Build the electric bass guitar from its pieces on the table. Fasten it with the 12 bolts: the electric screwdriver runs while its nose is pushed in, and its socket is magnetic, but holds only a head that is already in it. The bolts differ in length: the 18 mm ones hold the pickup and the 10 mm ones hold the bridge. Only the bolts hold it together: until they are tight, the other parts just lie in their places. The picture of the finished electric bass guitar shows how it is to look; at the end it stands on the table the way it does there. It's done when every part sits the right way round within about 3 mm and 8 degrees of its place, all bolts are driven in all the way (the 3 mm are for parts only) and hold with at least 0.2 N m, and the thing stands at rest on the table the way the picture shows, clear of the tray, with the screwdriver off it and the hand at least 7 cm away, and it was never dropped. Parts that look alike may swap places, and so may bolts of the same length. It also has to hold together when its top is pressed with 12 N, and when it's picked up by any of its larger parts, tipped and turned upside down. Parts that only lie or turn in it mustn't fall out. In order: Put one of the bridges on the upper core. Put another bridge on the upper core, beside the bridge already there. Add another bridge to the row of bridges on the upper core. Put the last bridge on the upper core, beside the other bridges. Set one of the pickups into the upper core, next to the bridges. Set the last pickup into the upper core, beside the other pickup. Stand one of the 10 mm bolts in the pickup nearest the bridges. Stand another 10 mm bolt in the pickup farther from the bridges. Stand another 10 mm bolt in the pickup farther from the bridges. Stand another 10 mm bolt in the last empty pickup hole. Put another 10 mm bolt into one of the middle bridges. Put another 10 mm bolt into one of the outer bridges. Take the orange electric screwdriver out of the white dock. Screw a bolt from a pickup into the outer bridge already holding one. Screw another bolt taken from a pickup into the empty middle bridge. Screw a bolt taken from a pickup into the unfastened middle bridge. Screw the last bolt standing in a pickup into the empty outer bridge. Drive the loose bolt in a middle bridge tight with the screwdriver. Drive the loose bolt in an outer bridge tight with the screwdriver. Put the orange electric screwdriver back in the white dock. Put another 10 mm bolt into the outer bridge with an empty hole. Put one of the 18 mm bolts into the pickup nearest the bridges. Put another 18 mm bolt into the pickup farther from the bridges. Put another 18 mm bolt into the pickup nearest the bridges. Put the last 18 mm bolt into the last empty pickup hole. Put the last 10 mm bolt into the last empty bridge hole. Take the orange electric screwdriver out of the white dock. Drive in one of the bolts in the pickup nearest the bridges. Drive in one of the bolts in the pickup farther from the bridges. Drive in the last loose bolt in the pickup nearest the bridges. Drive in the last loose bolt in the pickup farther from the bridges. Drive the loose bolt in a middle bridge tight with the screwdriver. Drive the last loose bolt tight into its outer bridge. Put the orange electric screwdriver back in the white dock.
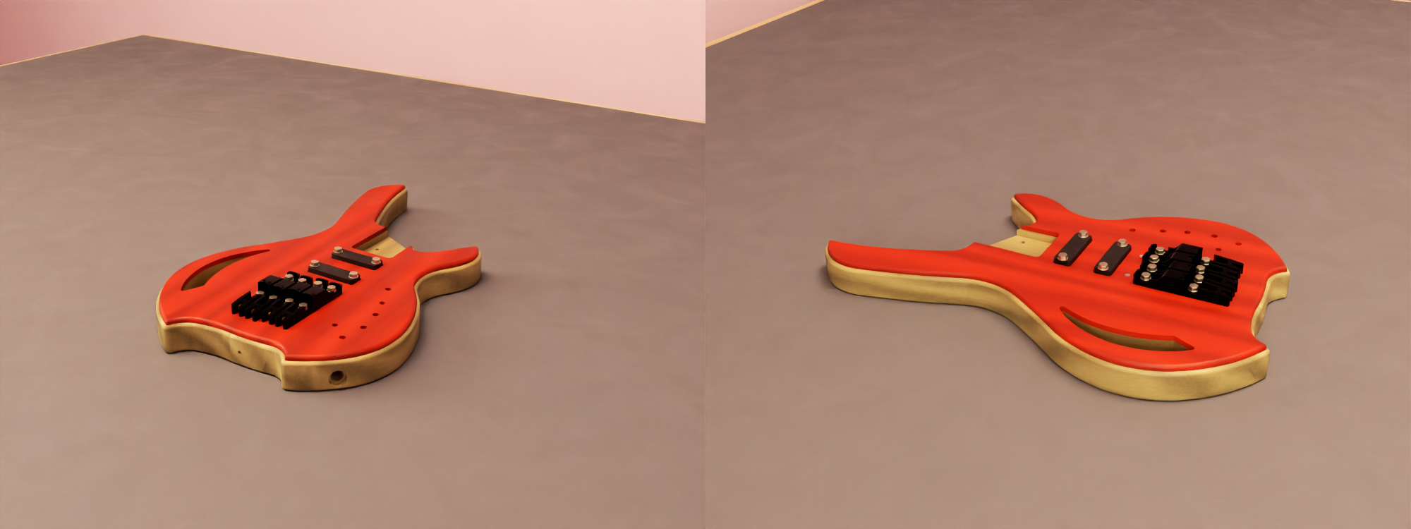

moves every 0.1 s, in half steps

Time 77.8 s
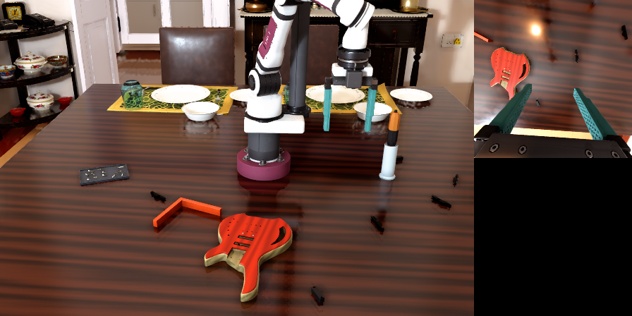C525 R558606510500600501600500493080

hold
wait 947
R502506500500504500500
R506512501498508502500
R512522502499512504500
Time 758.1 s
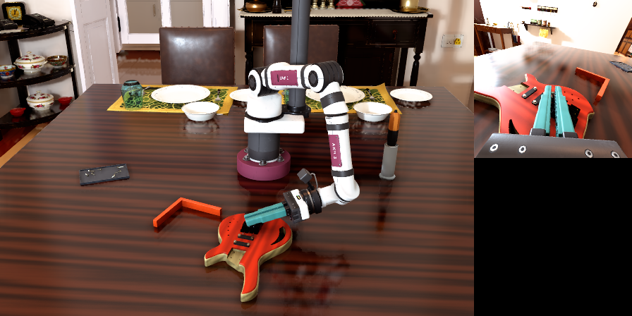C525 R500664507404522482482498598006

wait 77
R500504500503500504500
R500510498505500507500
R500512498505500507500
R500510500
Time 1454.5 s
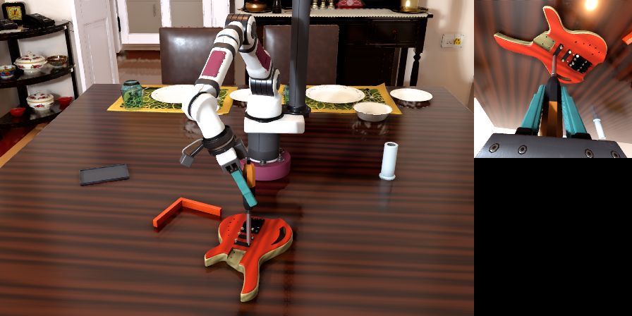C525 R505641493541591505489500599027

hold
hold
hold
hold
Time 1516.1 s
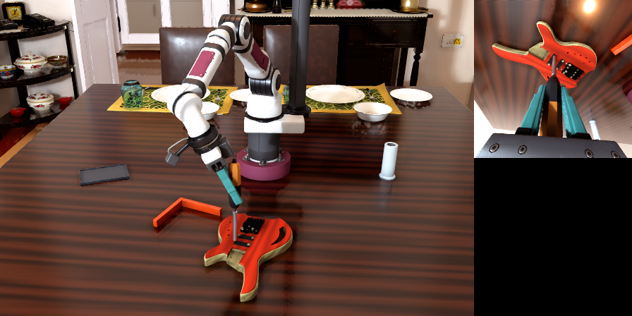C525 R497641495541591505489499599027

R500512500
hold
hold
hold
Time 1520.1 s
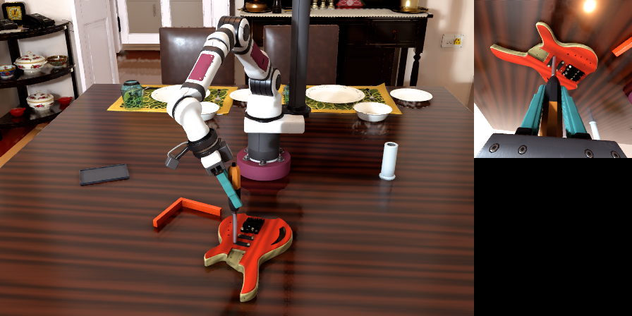C525 R497643495542591505489499599027

hold
hold
hold
hold
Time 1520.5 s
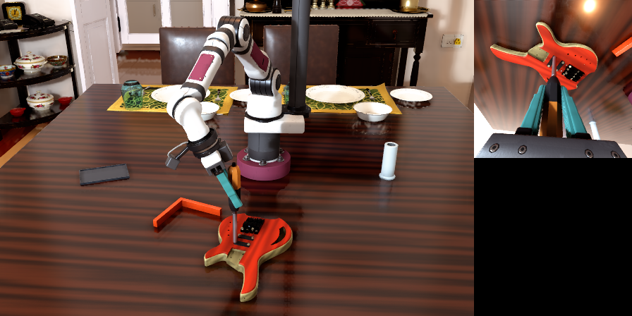C525 R497643495541591505489499599027

R502508500
hold
hold
hold
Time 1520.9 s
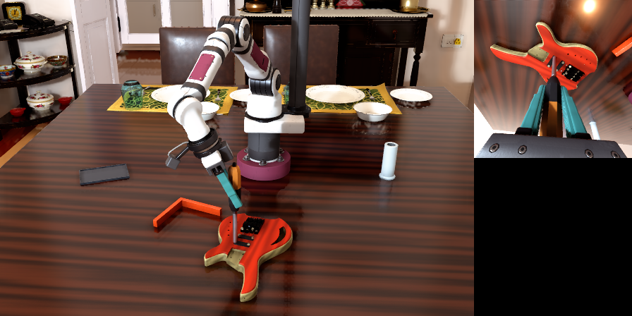C525 R497643495541591505489499599027

R500510500
hold
hold
hold
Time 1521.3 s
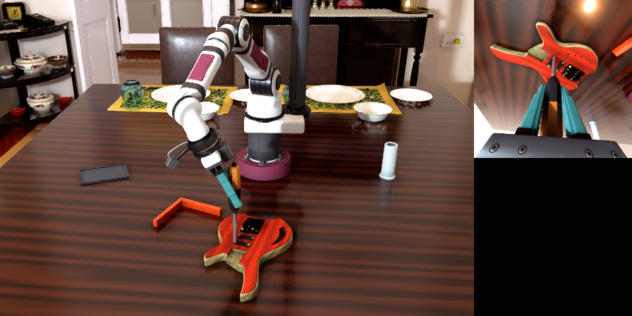C525 R497643495542591505489499599027

hold
hold
hold
hold
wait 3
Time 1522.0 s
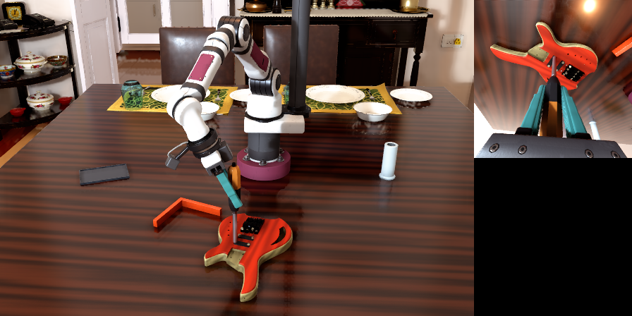C525 R497643495542591505489499599027

hold
hold
hold
hold
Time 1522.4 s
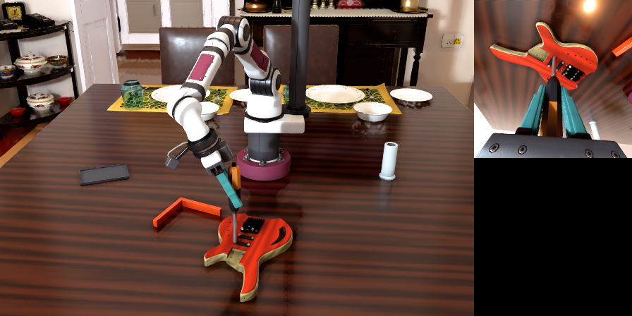C525 R497643495542591505489499599027

hold
hold
hold
hold
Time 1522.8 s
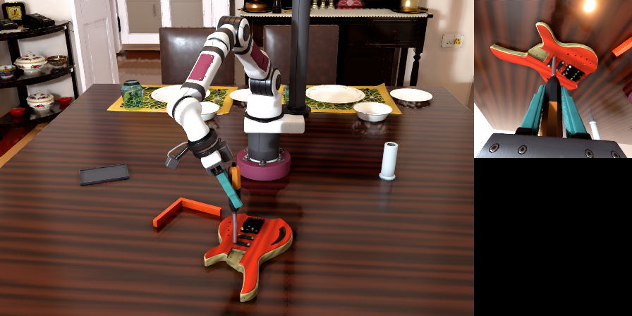C525 R497643495542591505489499599027

hold
hold
hold
hold
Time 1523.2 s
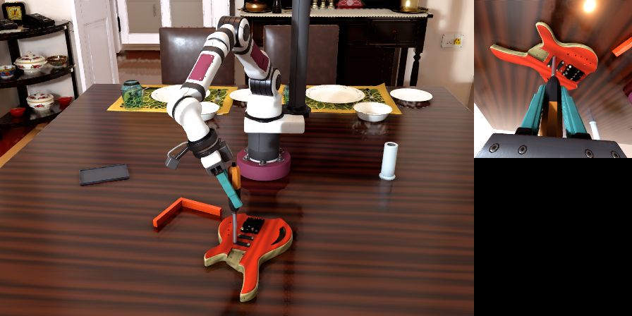C525 R497643495542591505489499599027

hold
hold
hold
hold
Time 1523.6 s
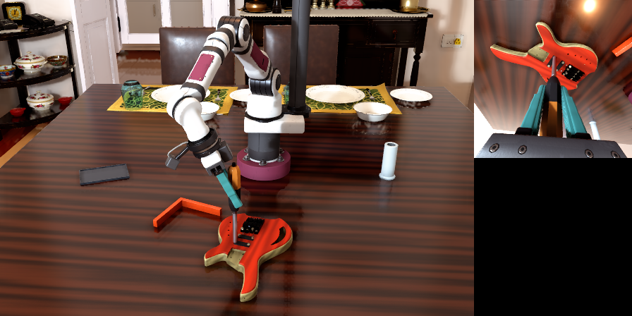C525 R497643495542591505489499599027

hold
hold
hold
hold
hold
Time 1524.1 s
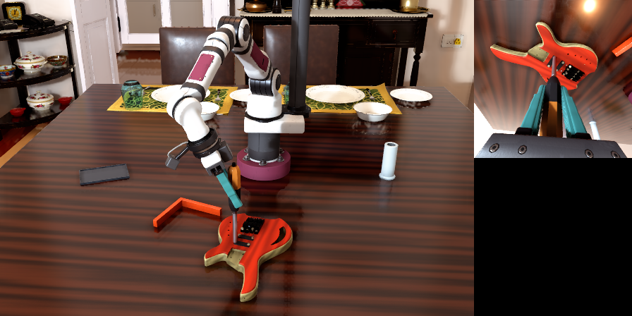C525 R497643495542591505489499599027

hold
hold
hold
hold
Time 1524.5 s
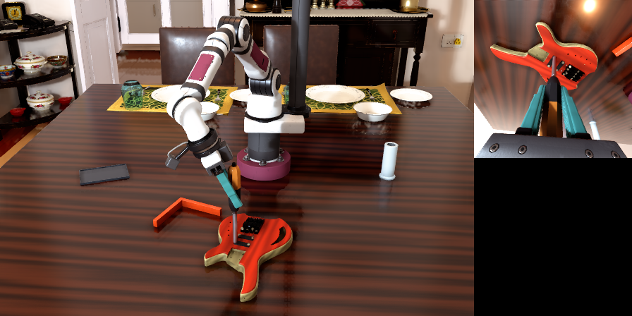C525 R497643495542591505489499599027

hold
hold
hold
hold
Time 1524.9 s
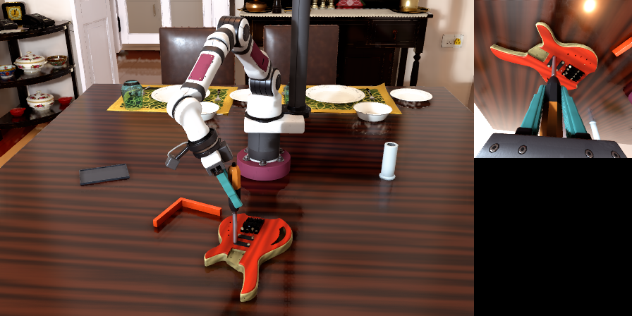C525 R497643495542591505489499599027

hold
hold
hold
hold
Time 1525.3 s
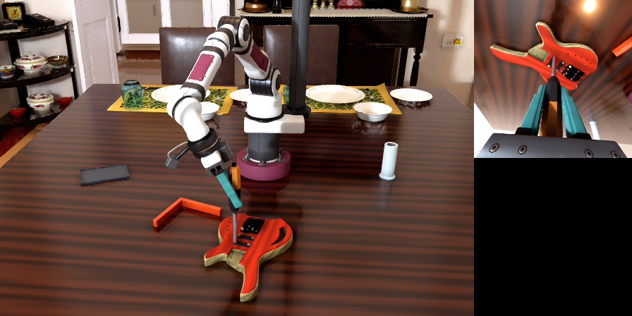C525 R497643495542591505489499599027

hold
hold
hold
R500506500
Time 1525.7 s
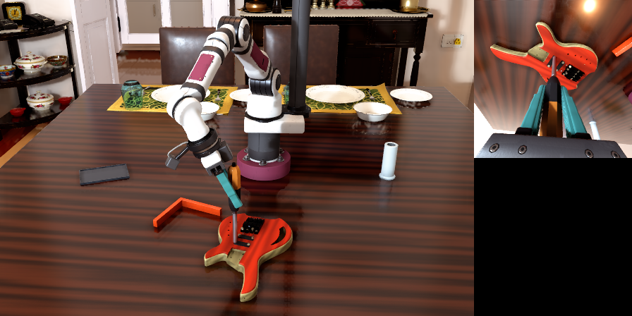C525 R497643495542591505489499599027

R500502500
R500498500500496500500
R500498500500494500500
R500498502
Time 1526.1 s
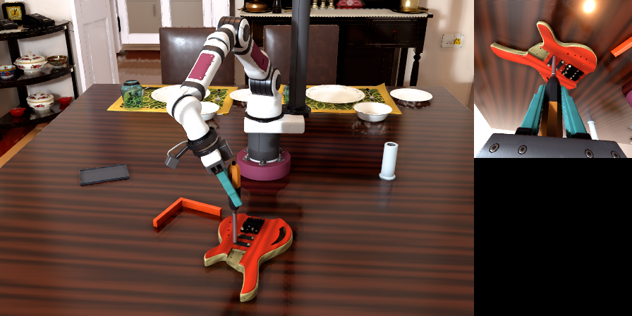C525 R497642495542591507487499599027

R500496502498498500500
R500492500
R500486500
R500482500500502500500
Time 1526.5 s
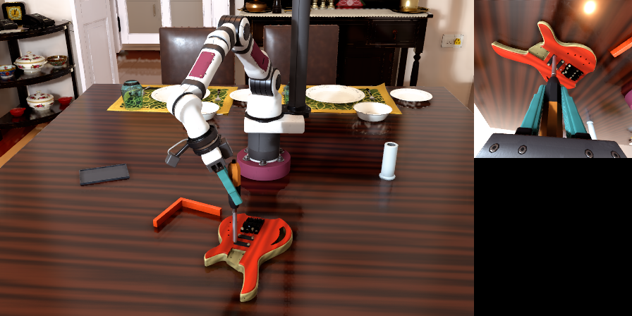C525 R497641496541591506486500599027

R500484500500504500500
R500486498500504500500
R500490498500504500500
hold
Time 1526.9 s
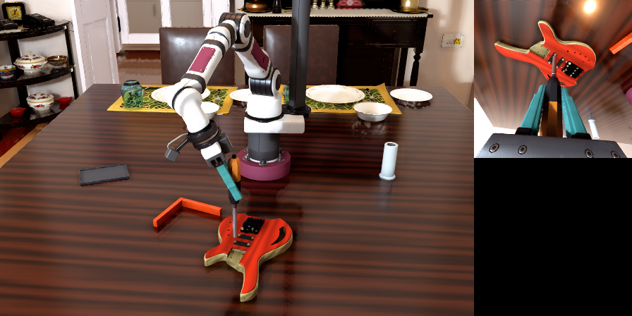C525 R497638495541591505488500599027

hold
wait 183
R500498502
R505496505
R512494514
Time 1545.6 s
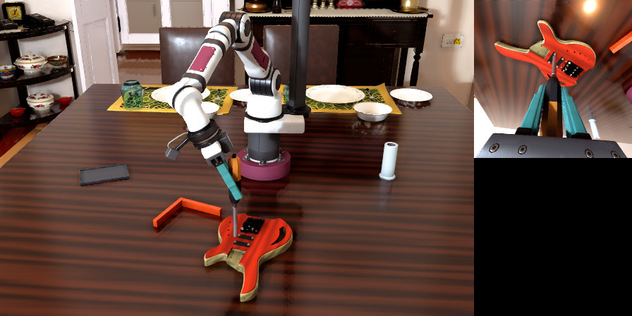C525 R497638496541591505489500599027

R521494523
R529496532
R531498534502500500500
R529498534
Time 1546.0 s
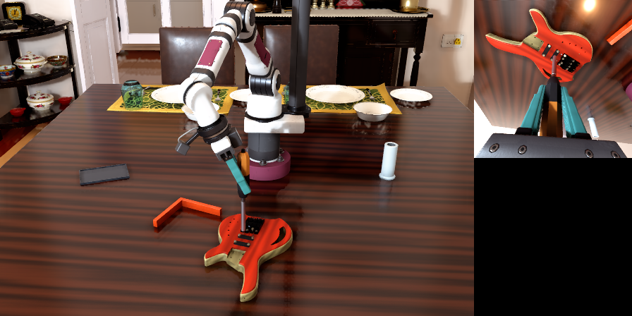C525 R503638502541591504489500599027

R524500529
R520502523
R515506518
R510506513
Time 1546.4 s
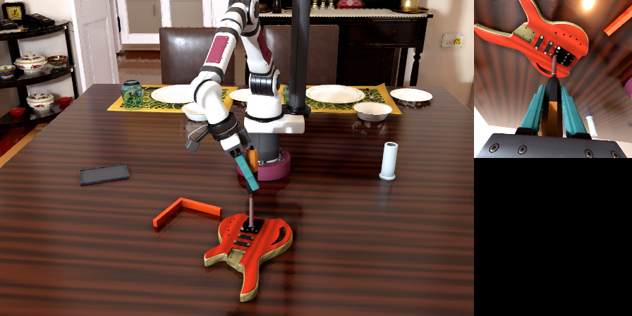C525 R507639507541591505489500599027

R505506505
R502506502
R500506500
R500506500
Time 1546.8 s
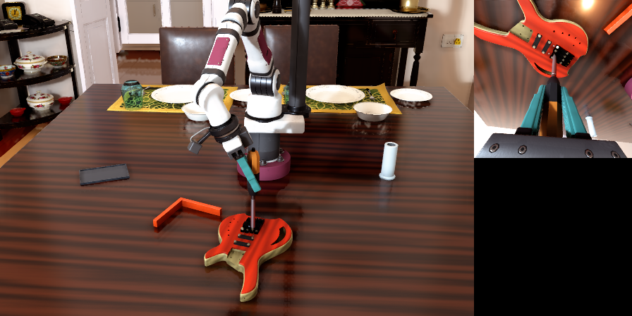C525 R508640508541591505489499599027

R500508498
R500508500
R500510500
R500510500
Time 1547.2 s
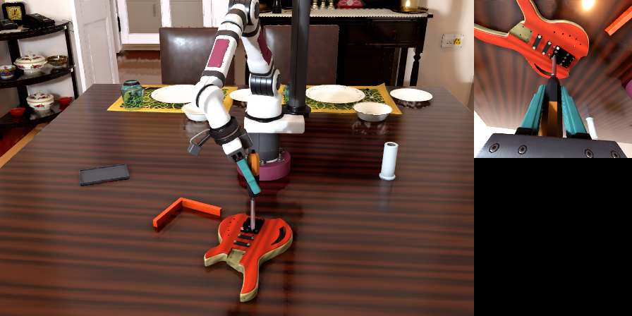C525 R508641507541591505489500599027

hold
R500506502
hold
hold
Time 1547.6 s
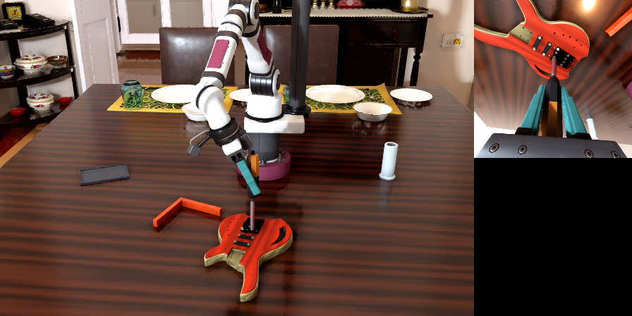C525 R507642507541591505489500599027

R500504500
hold
hold
R500504500
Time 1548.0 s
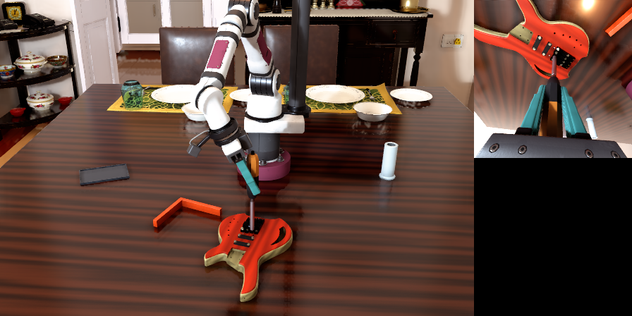C525 R507642507541591505489500599027

R498498500
R498496500
hold
hold
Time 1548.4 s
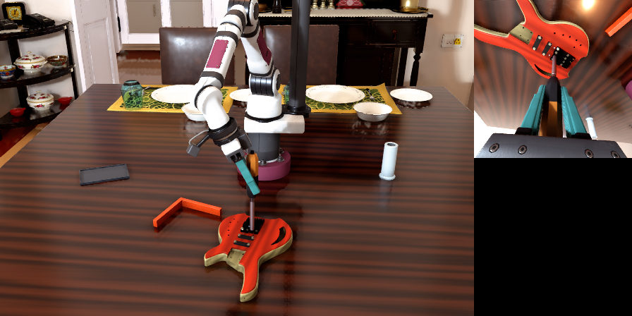C525 R507641507542591505489500599027

hold
hold
hold
hold
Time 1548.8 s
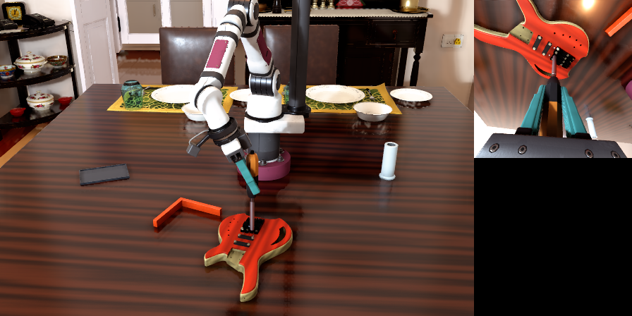C525 R507641507542591505489500599027

hold
hold
hold
hold
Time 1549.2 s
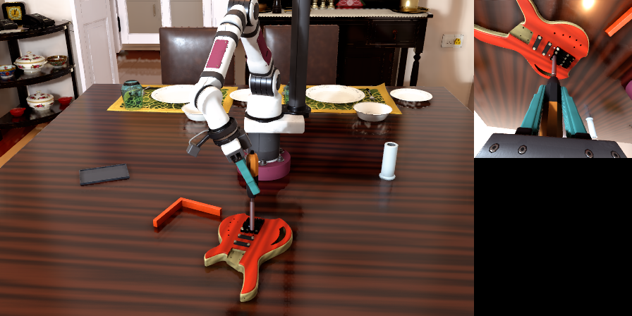C525 R507641507542591505489500599027

R500498500500500502500
hold
hold
hold
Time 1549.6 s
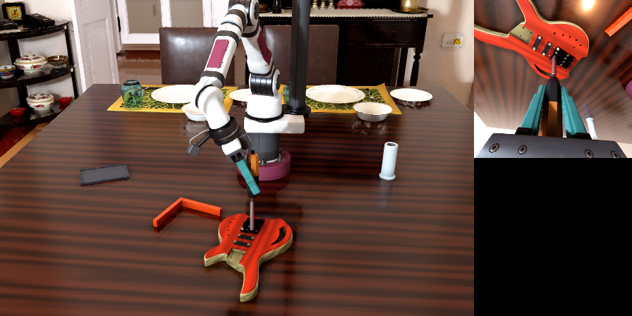C525 R507641507541591505489499599027

hold
hold
hold
hold
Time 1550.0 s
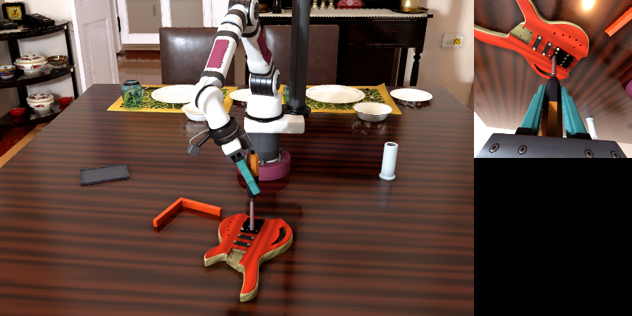C525 R507641507541591505489499599027

hold
hold
hold
hold
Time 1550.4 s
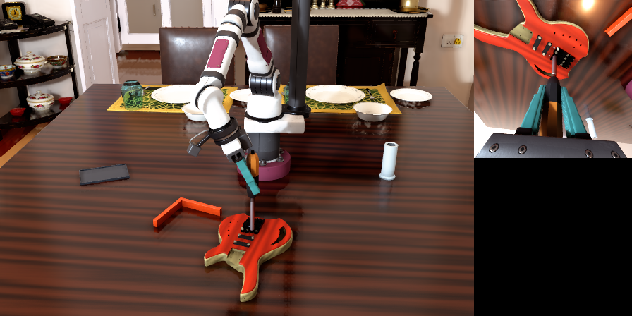C525 R507641507541591505489499599027

hold
hold
hold
hold
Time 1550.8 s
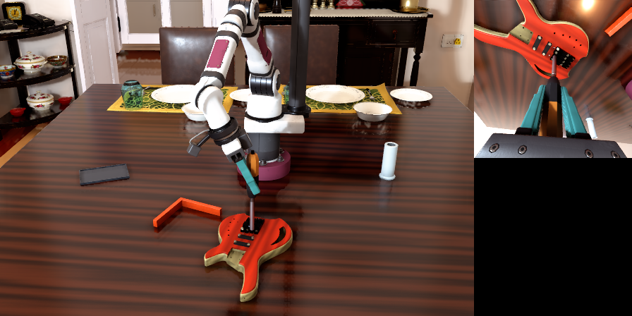C525 R507641507541591505489499599027

hold
hold
hold
hold
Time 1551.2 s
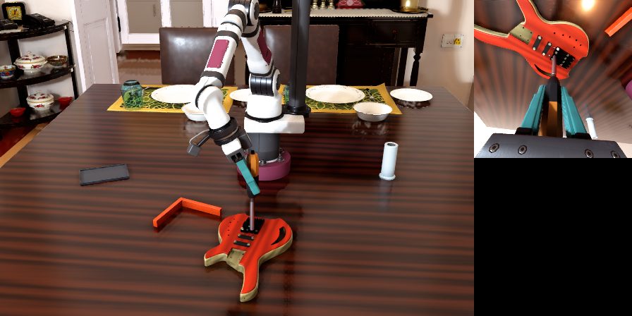C525 R507641507541591505489499599027

hold
hold
R500500500
R500504500
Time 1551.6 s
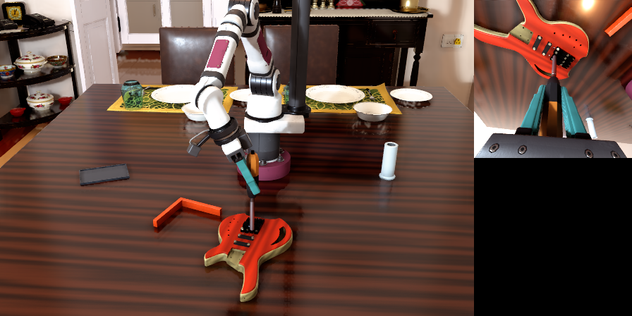C525 R507641507541591505489499599027

R500508500
R500512502
hold
R500508500
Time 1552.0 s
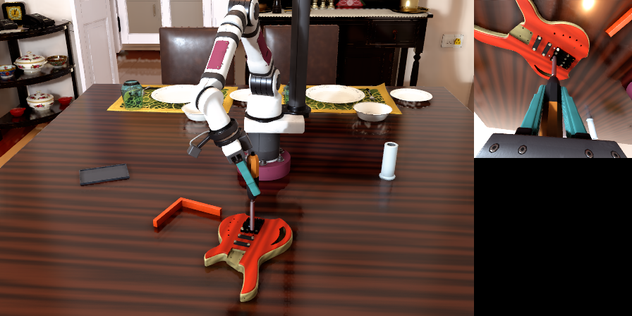C525 R507642507541591505489500599027

R500508500
hold
R500508502
hold
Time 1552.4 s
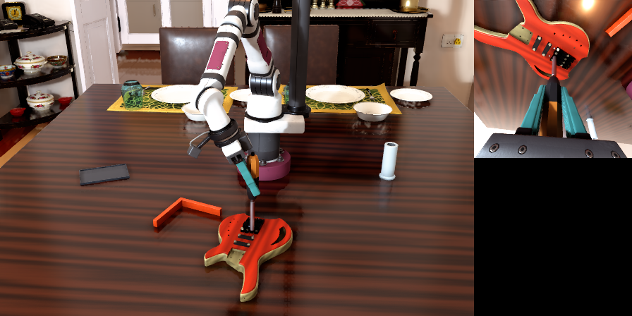C525 R507642507541591505489499599027

hold
hold
R500508500
hold
